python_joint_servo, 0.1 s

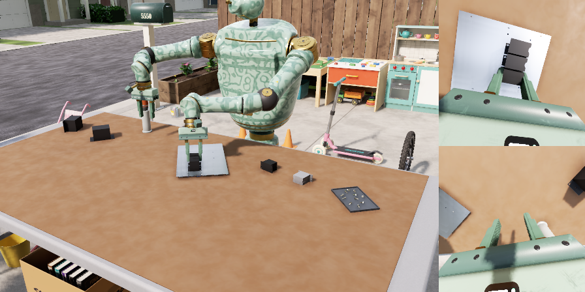R joints 82 63 -76 108 117 -110 -108, 473 -330 132, 0 0 -100, 13 -99 0, 50. L joints 70 -3 -71 62 72 -114 -47, 584 3 34, 28 20 -94, 60 -80 1, 35. Torso joints 269. Base. Camera 1745 878 662, -78 -51 -37, -54 84 -3
right.servo_j([1.432, 1.105, -1.321, 1.883, 2.045, -1.918, -1.890])
right.gripper.move(0.050)
left.servo_j([1.223, -0.054, -1.243, 1.078, 1.248, -1.989, -0.825])
left.gripper.move(0.035)
torso.move(0.269)
base.move(0.000, 0.000, 0.000)

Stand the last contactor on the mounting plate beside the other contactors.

left.servo_j([1.223, -0.054, -1.243, 1.077, 1.246, -1.986, -0.827])
left.gripper.move(0.025)
